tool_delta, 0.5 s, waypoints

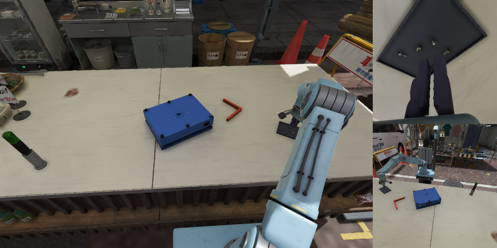R 538 643 626, 9 100 3, -43 1 90, 6. Base. Camera 700, 0 72 70, 100 0 0

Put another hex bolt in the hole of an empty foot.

R608609389498542531494 B500500500
